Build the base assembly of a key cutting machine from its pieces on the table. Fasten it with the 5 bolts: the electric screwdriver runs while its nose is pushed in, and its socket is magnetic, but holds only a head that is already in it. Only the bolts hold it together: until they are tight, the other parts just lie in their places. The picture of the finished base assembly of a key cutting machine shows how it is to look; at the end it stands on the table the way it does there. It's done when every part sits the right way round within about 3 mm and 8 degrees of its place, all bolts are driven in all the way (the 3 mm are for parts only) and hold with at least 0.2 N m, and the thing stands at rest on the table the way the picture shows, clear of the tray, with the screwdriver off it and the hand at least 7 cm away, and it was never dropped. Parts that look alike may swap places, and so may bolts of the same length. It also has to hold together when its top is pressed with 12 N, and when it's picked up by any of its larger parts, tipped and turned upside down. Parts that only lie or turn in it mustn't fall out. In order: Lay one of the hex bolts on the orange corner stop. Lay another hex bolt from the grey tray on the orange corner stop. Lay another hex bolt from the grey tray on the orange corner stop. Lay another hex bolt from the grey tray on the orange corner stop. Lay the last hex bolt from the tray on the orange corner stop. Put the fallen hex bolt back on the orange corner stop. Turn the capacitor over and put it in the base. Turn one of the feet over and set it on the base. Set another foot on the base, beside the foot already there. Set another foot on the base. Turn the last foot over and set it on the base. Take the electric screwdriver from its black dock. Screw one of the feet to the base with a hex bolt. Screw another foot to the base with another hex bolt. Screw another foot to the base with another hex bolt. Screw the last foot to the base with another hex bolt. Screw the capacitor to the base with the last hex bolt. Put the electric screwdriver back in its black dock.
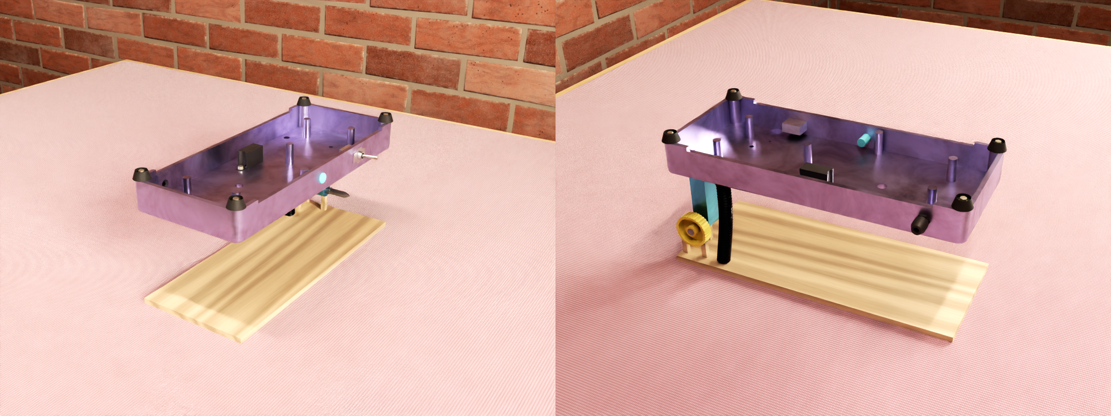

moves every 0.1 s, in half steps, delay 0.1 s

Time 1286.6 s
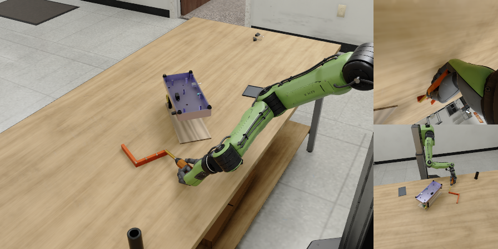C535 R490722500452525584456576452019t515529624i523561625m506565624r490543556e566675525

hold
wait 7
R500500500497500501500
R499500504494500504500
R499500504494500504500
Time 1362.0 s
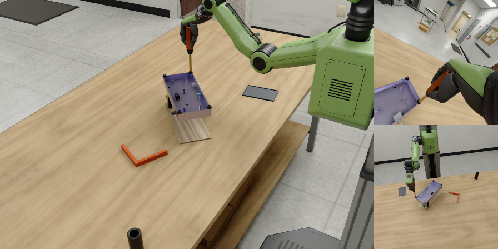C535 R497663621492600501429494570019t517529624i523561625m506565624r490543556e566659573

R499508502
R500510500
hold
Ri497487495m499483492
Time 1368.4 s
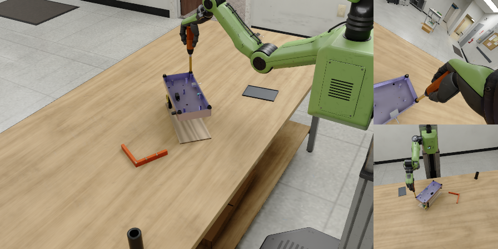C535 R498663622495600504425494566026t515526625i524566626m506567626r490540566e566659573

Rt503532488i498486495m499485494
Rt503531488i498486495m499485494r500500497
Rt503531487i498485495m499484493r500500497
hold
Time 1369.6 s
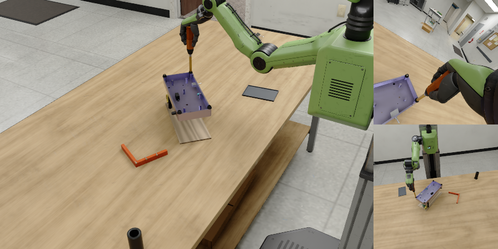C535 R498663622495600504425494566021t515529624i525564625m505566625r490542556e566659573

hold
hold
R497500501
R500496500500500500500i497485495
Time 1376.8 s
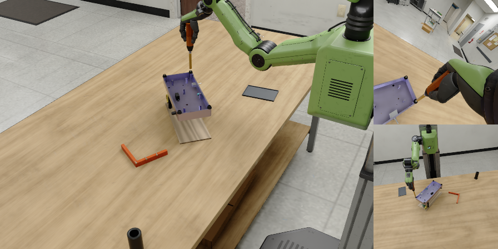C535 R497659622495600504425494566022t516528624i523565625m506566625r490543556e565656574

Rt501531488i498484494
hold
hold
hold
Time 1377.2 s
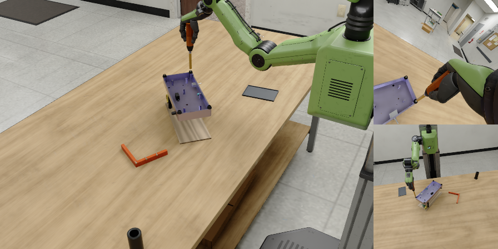C535 R497659622495600504425494566022t516528624i523565625m506566625r490543556e565656574

hold
hold
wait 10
Rt501531488
hold
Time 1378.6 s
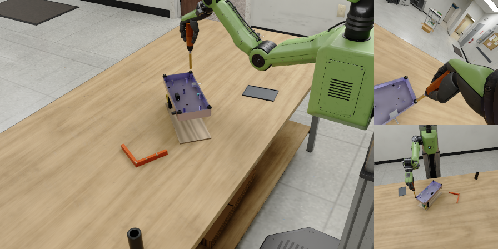C535 R497659622495600504425494566022t516528624i523565625m506566625r490543556e565656574

hold
Ri498485495
hold
hold
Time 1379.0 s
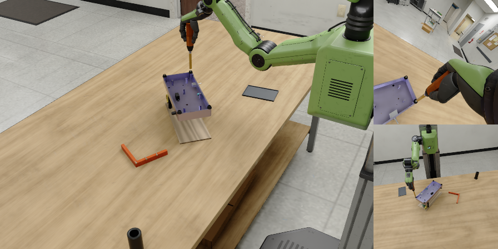C535 R497659622495600504425494566022t515528624i524564625m506566625r490543556e565656574

Rt503531488
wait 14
Rt504531488
hold
hold
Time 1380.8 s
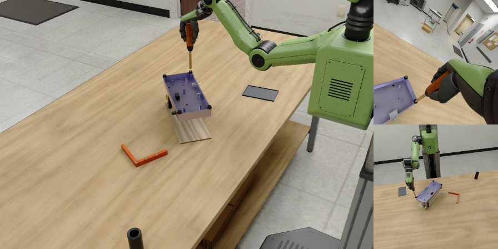C535 R497659622495600504425494566022t515528624i524564625m506566625r490543556e565656574

hold
Rt502531488
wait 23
Rt501531488
hold
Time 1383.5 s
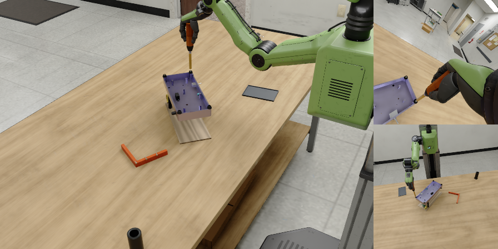C535 R497659622495600504425494566022t516528624i524564625m506566625r490543556e565656574

hold
hold
Rt503531488
hold
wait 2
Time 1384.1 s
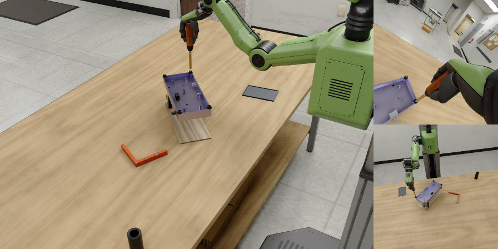C535 R497659622495600504425494566022t515528624i524564625m506566625r490543556e565656574

hold
hold
hold
hold
Ri497484494
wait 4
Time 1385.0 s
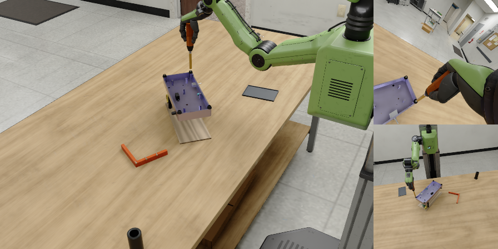C535 R497659622495600504425494566022t515528624i523564625m506566625r490543556e565656574

hold
Ri498485495
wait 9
R507492505501500498500
R517488511502498494500
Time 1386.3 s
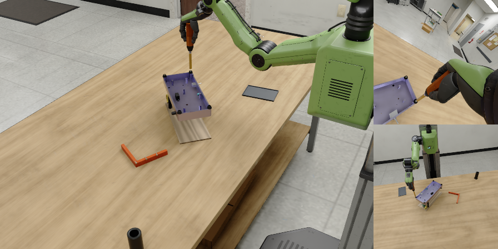C535 R497659622495600504425494566022t515528624i523564625m506566625r490543556e565656574

R534504519506496489500
R548528526507494486500
R558542532507494481500
R567544533508494479500
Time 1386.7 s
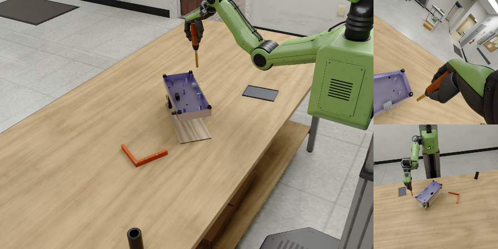C535 R504661626503600507423497564022t515528624i523564625m506566625r490543556e568658576

R571548533508494478500
R574550532507492475500
R574548530507492475500
R578544527509492476500
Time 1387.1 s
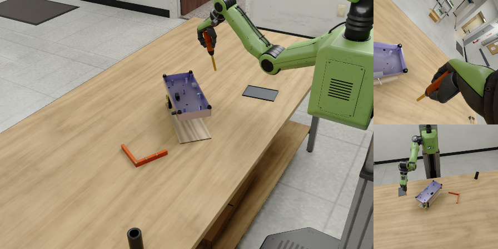C535 R520672634519597514420507560022t515528624i523564625m506566625r490543556e577665580

R580542526507490475500
R580542526508490473500
R583540524506490472500
R583538523507490470500
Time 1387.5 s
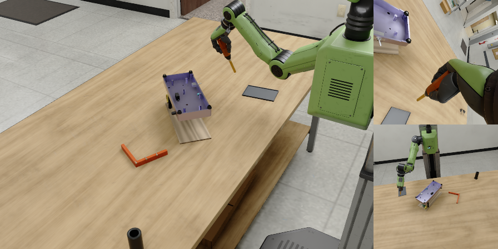C535 R538682640536591522418519555022t515528624i523564625m506566625r490543556e588672582

R585532519507488470500
R587530518507488470500m500484492
R588526516506486468500
R588522516504486467500
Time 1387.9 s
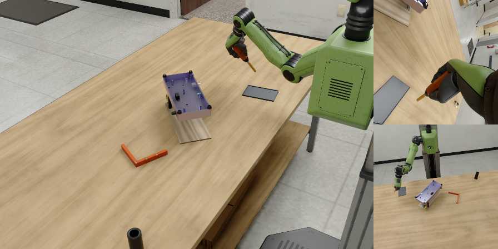C535 R557689645552580530420534549022t516528624i523564625m507566625r490543556e601677584

R587518513504486467500m498484493
R584514510504486467500
R580510508503486469500
R577506505501486468500t501530488i498484494
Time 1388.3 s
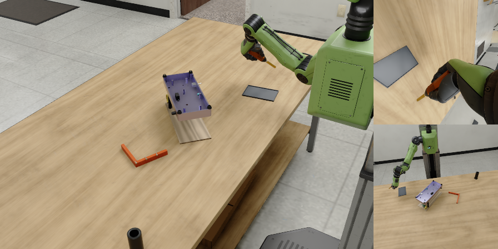C535 R577693649566564539425553541022t516529624i523565625m506566625r490543556e614680585

R573504504501484468500
R570500502501484468500
R568496502499486468500
R566494501499486468500
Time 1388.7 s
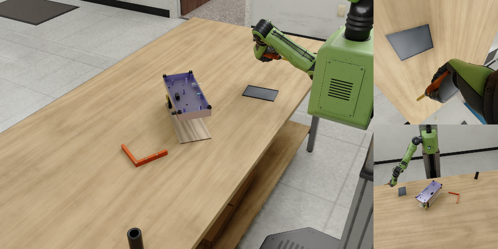C535 R593694651574546548436569534021t516529624i524564625m506566625r490543556e627680586

R559492503499486470500
R552492502498486471500
R544490502498488476500
R537490499499490478500
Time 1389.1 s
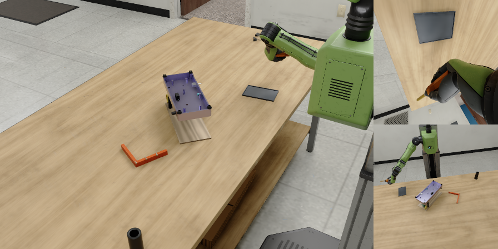C535 R606692652577529556450582526021t515529624i524564625m506566625r490543556e637678586

R527490497500492483500
R520492499499494487500
R511494500
hold
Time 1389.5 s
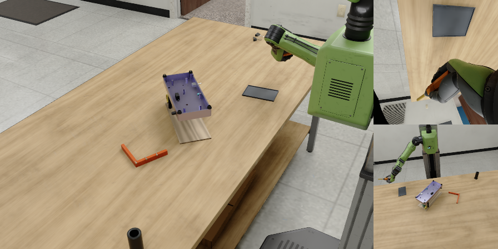C535 R612690652577520561459589522021t515529624i524564625m506566625r490543556e643676586

hold
R500498500500500500500
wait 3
R499498497
hold
R501488498
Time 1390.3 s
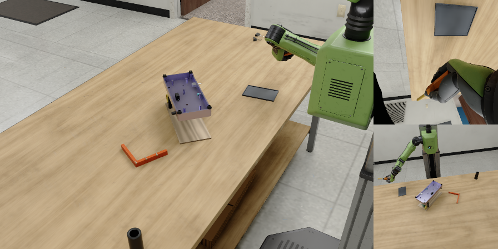C535 R613689652577519561460589522021t515529624i524564625m506566625r490543556e644676587

R501472498e502474501
R500456500i497484494e501454498
R501448498e501442496
R501450498e503444497
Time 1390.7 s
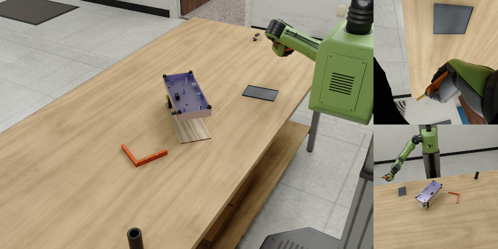C535 R613682652577519561460589522021t515529624i524564625m506566625r490543556e643671587

R501456498e501448496
R500468500e501460496
hold
R501496498
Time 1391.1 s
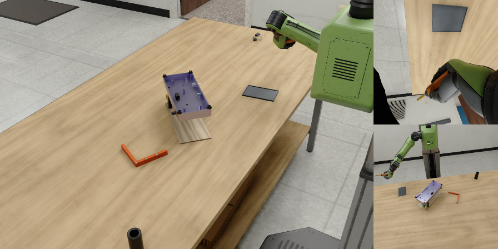C535 R613674652577519561460589522021t515529624i524564625m506566625r490543556e643662587

hold
hold
hold
hold
hold
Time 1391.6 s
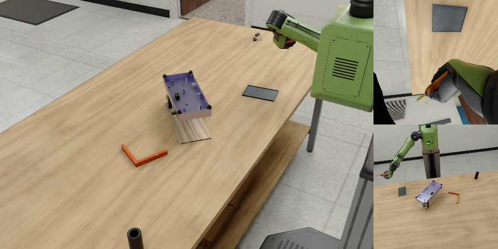C535 R613674652577519561460589522021t515529624i524564625m506566625r490543556e644661587

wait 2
R496498499500498500500 B497500505
R488496498499496502500 B493500513
R478494496499494504500 B488500523
R470494493499490504500i497484494 B484500532
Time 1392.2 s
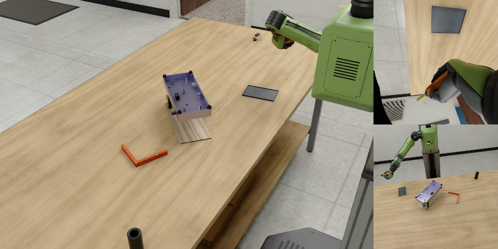C535 R610674652575519564459589521021t515529624i524564625m506566625r490543556e642662586

R467494492496488505500 B479499541
R465494491496490505500 B474499549
R467494490496490505500 B470499555
R474496490497490503500 B467498562
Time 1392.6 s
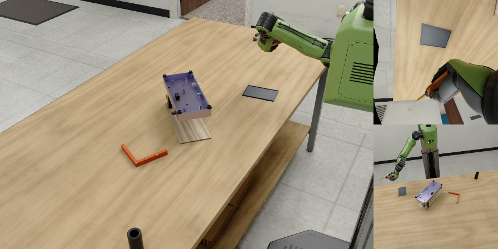C535 R590674644560524576453588510021t515529624i523564625m506566625r490543556e633663583

R474496490497490503500 B464498569
R474496488497492503500 B462497572
R481496489497494503500 B460497576
R486496491499494502500 B459497578
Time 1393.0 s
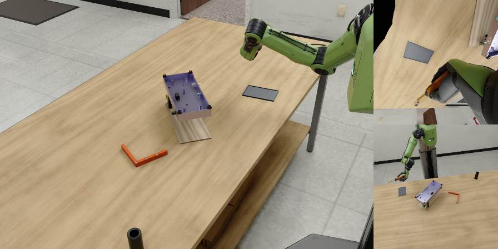C535 R564674625537527589451587494021t515529624i523564625m506566625r490543556e621665575

R492498493499496502500 B458497578
R494500493 B457497580
R498498495500498500500 B458497579
B459497578
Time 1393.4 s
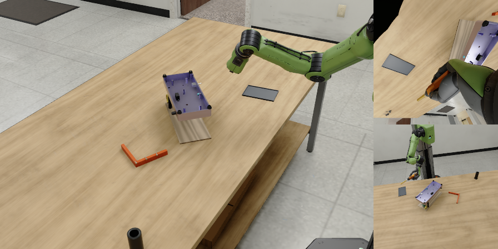C535 R545673598511529595453586480021t515529624i523564625m506566625r490543556e613666563

R501500503500502500500 B460497575
R505500508 B463497570
R510498512503504499500 B466497564
R511500517503506499500t501530488 B468498558
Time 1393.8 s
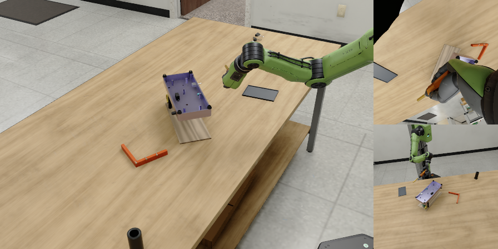C535 R536673571490528595459586470021t515529624i523564625m506566625r490543556e609666553

R512500519504508501500 B472498550
R512500524504508501500 B476498545
R511500523504508500500 B480499537
R512502526504508500500 B485499527
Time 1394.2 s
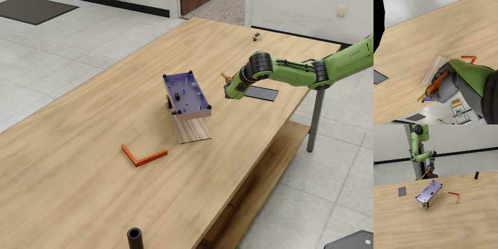C535 R535673555479526594463587468021t515529624i523564625m506566625r490543556e609664548

R514502531506510500500 B490499520
R514502531506510500500 B495499511
R512504526504510500500 B501499506
R508500518504508500500 B513499509
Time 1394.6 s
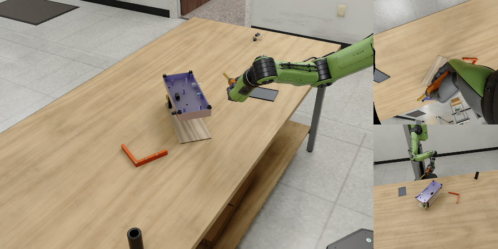C535 R538674554480522596462588472021t515529624i523564625m506566625r490543556e611663549

R499500502500502500500 B527500519
R486500480498494499500 B539500531
R479498464496490499500 B549501538
R485496467496490499500 B556502543
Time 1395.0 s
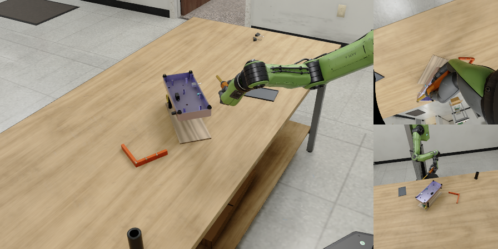C535 R526674545477521595463588471021t515529624i523564625m506566625r490543556e599662542

R490494475496492499500 B560503545
R496498483 B561503543
R500498494 B558502540
R505498504 B552502536
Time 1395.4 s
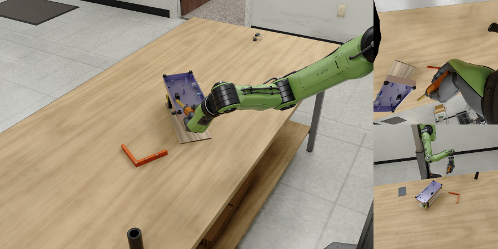C535 R494674505461524589470588463021t515529624i523564625m506566625r490543556e568664514

R508496512501504503500 B543502531
R510496519501506503500 B532502523
R512498526504506501500 B519501513
R513500535506508502500
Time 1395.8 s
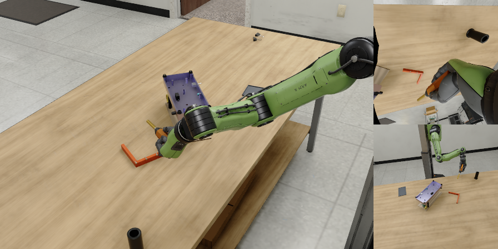C535 R475674479455523586472588462021t515529624i523564625m506566625r490543556e548663494

R512498536505510504500
R510498529503508503500
R504500512502504501500
R500500500
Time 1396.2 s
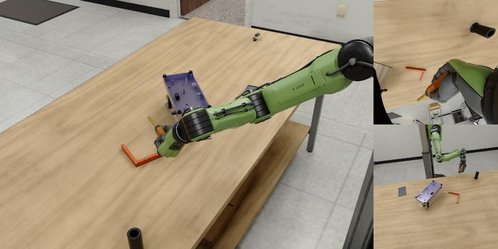C535 R476674484460519589469589467021t515529624i523564625m506566625r490543556e548661497

hold
hold
hold
hold
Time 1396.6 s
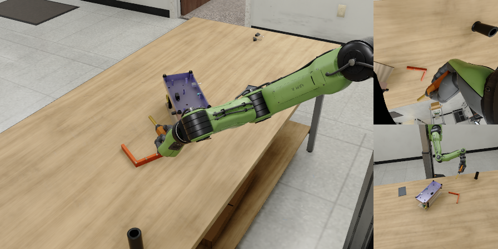C535 R476674484460519590468589467021t515529624i523564625m506566625r490543556e548661497

hold
hold
Rt501530488
hold
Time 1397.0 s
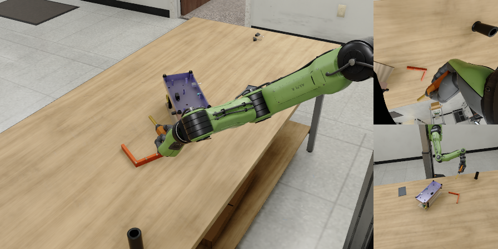C535 R476674484460519590468589467021t515529624i523564625m506566625r490543556e548661497

R501500498
R501512498e500512500
R502528501e500530500
R502542501e500546500
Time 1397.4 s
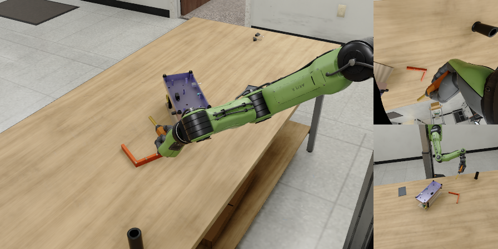C535 R476676484460519590468589467021t515529624i523564625m506566625r490543556e548662497

R500546500e498552499
R501546498e498552499
R501538498e498546499
R501524498e498532499
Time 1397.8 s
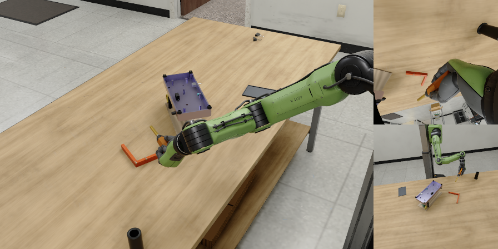C535 R476686484460519590469589467021t515529624i523564625m506566625r490543556e548672497

R500508500
hold
hold
hold
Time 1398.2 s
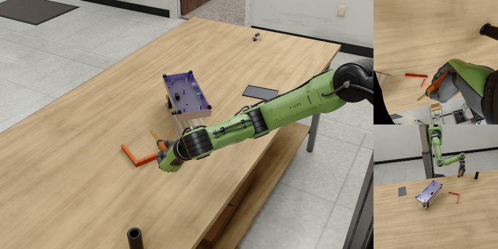C535 R476689484460519590468589467021t515529624i523564625m506566625r490543556e548676497

hold
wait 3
R502500501
R500514500500496500500
R498530499500494500500
